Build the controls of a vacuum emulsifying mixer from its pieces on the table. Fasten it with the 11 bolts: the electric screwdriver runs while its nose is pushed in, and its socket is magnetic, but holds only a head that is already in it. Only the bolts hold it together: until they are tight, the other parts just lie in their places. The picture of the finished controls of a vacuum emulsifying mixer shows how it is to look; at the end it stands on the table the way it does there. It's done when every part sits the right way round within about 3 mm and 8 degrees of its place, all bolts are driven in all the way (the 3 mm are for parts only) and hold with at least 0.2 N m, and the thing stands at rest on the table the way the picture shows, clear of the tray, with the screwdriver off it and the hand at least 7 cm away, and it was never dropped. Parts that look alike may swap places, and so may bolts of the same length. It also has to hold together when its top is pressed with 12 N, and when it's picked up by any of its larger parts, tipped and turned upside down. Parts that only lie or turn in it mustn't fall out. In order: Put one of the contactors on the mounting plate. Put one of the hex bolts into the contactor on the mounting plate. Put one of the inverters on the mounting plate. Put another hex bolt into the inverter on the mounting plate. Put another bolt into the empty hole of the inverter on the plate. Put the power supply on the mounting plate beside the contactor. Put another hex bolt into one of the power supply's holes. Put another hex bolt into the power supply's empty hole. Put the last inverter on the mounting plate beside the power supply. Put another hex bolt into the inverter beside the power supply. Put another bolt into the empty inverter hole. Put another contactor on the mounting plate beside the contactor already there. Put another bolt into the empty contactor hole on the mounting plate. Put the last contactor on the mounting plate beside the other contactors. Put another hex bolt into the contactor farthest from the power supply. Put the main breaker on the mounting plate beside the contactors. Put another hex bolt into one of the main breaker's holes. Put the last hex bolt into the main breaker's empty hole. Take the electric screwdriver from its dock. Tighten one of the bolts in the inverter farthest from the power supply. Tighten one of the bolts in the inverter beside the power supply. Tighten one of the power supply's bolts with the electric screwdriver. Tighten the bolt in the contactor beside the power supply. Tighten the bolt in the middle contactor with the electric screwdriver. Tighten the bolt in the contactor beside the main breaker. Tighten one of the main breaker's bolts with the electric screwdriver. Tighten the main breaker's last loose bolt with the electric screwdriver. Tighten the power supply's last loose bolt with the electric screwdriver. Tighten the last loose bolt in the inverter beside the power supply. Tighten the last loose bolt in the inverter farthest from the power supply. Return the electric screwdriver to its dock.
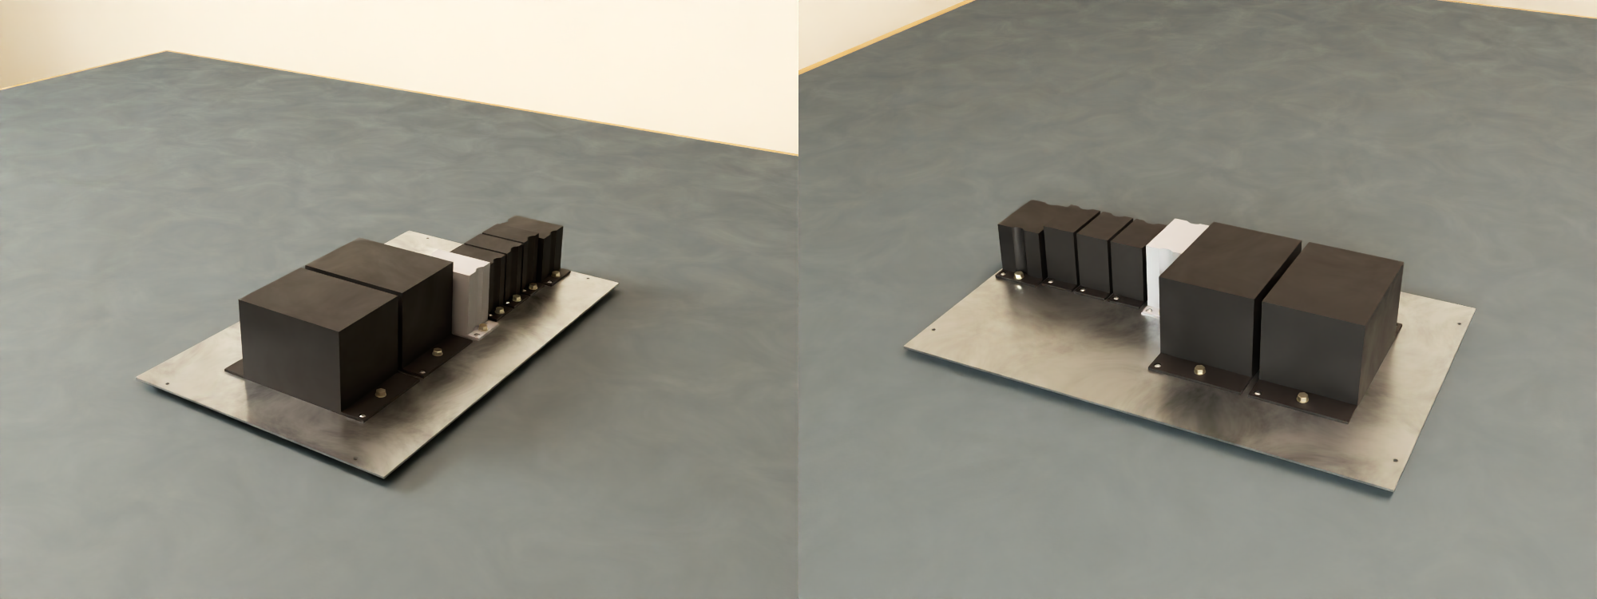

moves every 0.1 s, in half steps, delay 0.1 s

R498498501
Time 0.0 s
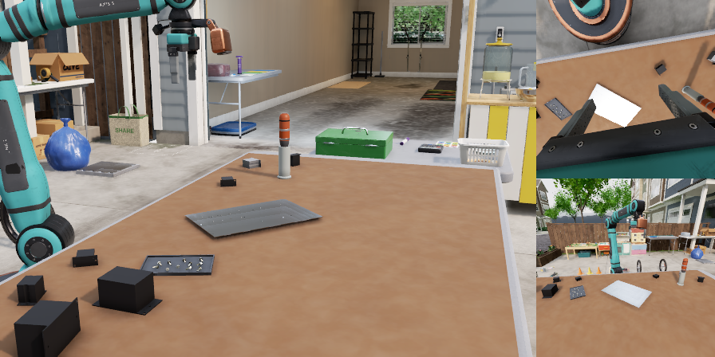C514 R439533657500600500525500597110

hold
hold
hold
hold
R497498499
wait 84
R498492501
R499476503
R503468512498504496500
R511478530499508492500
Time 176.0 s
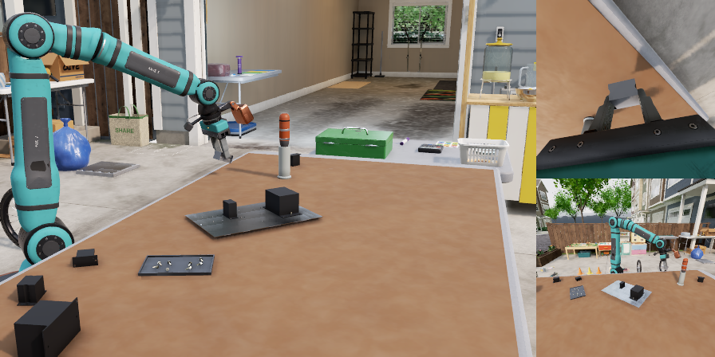C514 R456603723519597514441499581041

R455502371474506535500
R470502367474506535500
R484502367474506535500
R502500370476506535500
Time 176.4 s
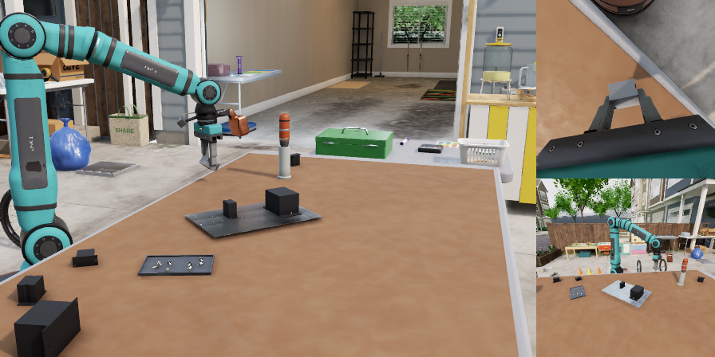C514 R449604700498600499444500583041

R524500374477506536500
R550498384477504536500
R573498396477504536500
R587500414478504534500
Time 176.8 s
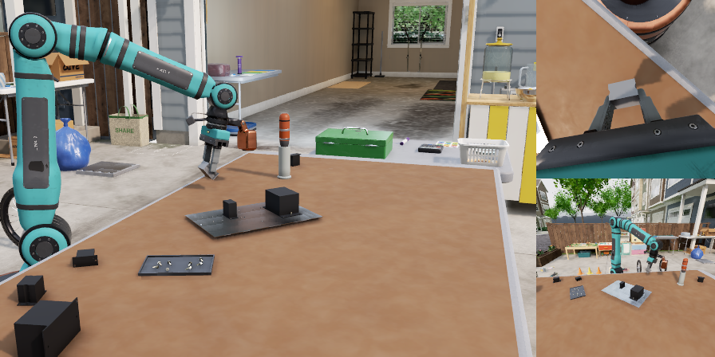C514 R455604678476596486447499585041

R591504430479504531500
R583512446484504522500
R571520458489502516500
R552524469
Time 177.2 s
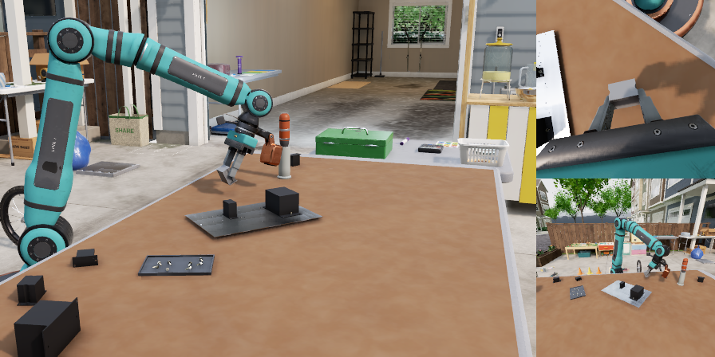C514 R471605666459588476449500586041

R532526479
R515520489
hold
hold
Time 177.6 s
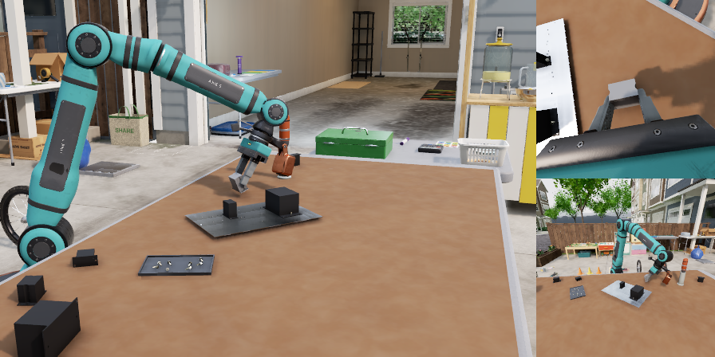C514 R476610663457587475449500586041

hold
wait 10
R497500499
R497506499
R499512498
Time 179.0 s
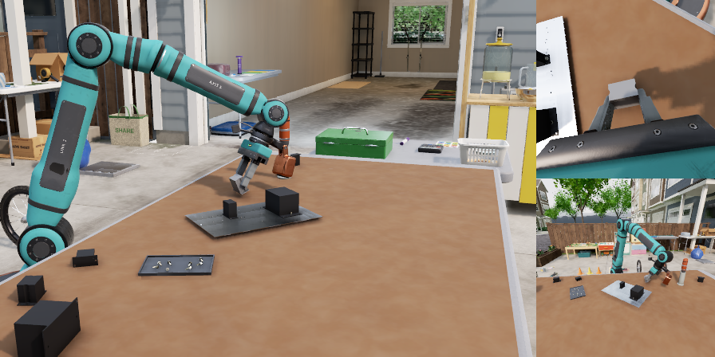C514 R476611663457587475449500586041

R499512498
R499510498
R497508499
hold
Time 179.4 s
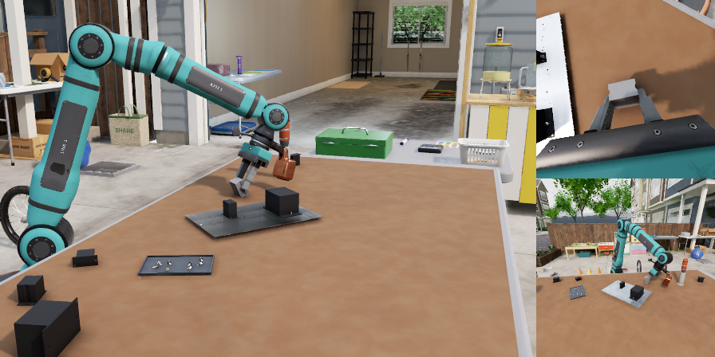C514 R477613663457587475449500586041

R497502499
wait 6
R497500499500500500509
hold
hold
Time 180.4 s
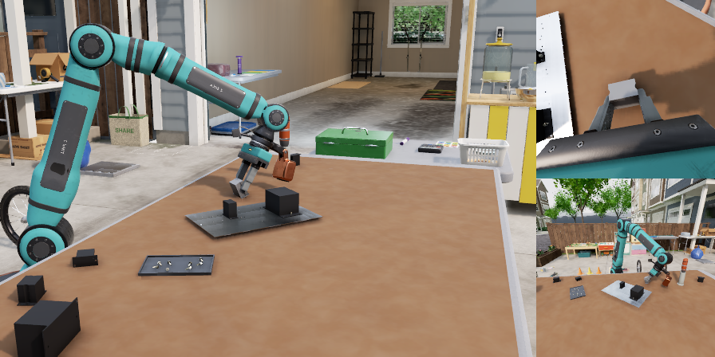C514 R477613663457587475449500586041

R501502502
R505502502
R506504504
R506504504
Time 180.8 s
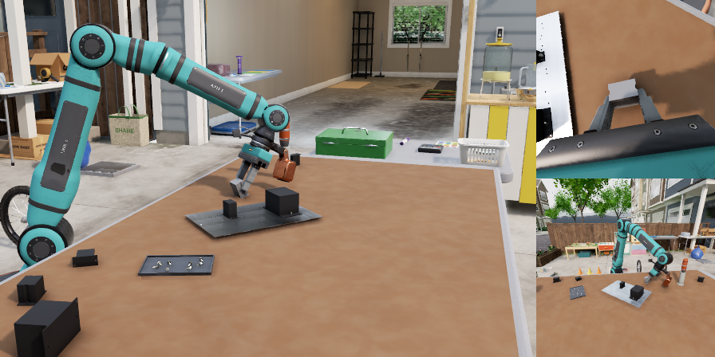C514 R477613663457586475450500586042

R506504504
R506504504
R506504504
R506504504
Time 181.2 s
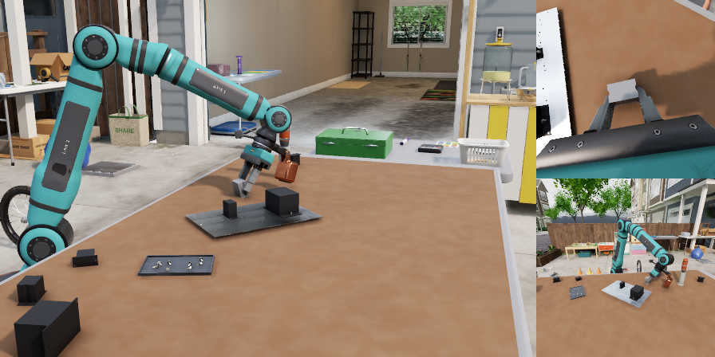C514 R478614664456586474449500586042

hold
hold
hold
hold
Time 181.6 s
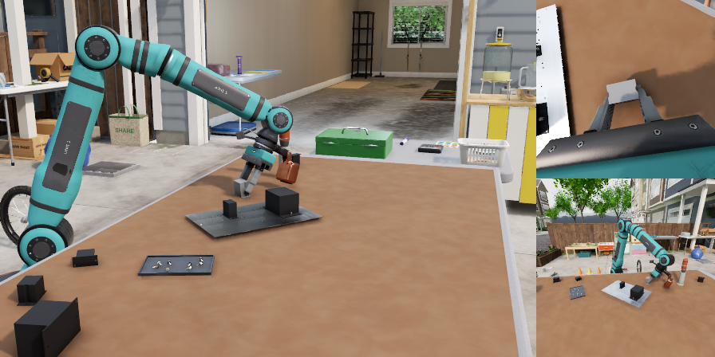C514 R479615664457586474449500586042

hold
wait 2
R497498499502500499516
hold
hold
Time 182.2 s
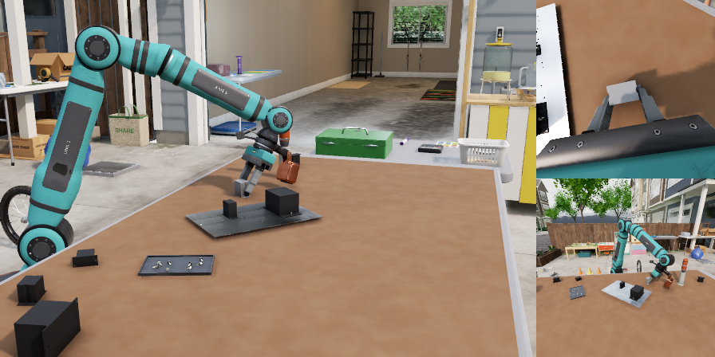C514 R479615664457587475449500586058

hold
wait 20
R500496500
R505484502
R513468505
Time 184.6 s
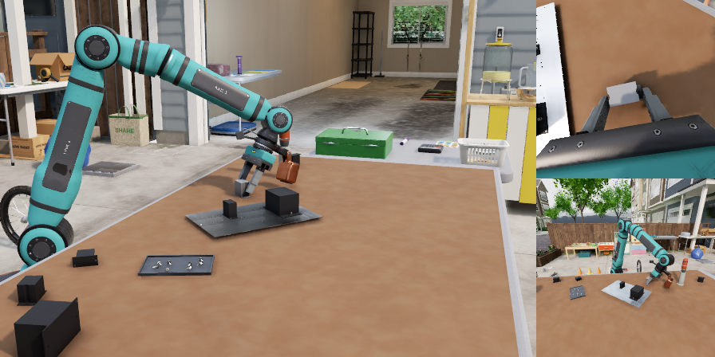C514 R480614665457587475449500586058

R519456509
R520454511
R516454511503500492500
R510456507507500486500
